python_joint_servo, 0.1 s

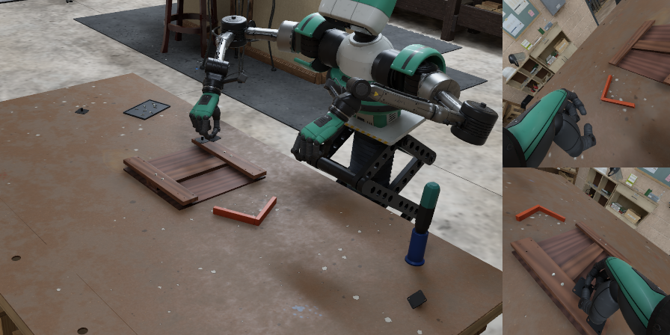R joints 100 67 -90 113 77 -49 35, 554 -171 823, -7 19 -98, 94 34 0, 0, tips 18 36 106, 19 55 108, 7 44 66, -10 41 59, -21 41 54. L joints 98 69 -67 110 77 -72 26, 572 261 934, 1 0 -100, -97 26 -1, 9, tips 18 -30 107, 18 -64 108, 6 -44 74, -10 -40 66, -21 -39 59. Torso joints 140. Base. Camera 1707 1296 1714, -59 -66 -47, -76 65 5
right.servo_j([1.752, 1.161, -1.565, 1.979, 1.340, -0.863, 0.608])
right.gripper.move(0.000)
right.move_thumb(0.018, 0.036, 0.106)
right.move_index(0.019, 0.055, 0.108)
right.move_middle(0.007, 0.044, 0.066)
right.move_ring(-0.010, 0.041, 0.059)
right.move_little(-0.021, 0.041, 0.054)
left.servo_j([1.708, 1.209, -1.173, 1.918, 1.344, -1.256, 0.448])
left.gripper.move(0.009)
left.move_thumb(0.018, -0.030, 0.107)
left.move_index(0.018, -0.064, 0.108)
left.move_middle(0.006, -0.044, 0.074)
left.move_ring(-0.010, -0.040, 0.066)
left.move_little(-0.021, -0.039, 0.059)
torso.move(0.140)
base.move(0.000, 0.000, 0.000)

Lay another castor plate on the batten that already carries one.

right.servo_j([1.794, 1.032, -1.595, 2.014, 1.190, -0.923, 0.876])
right.move_thumb(0.018, 0.039, 0.105)
right.move_index(0.020, 0.053, 0.107)
right.move_middle(0.007, 0.044, 0.067)
left.servo_j([1.710, 1.209, -1.171, 1.917, 1.347, -1.258, 0.447])
left.move_index(0.018, -0.064, 0.107)
torso.move(0.138)
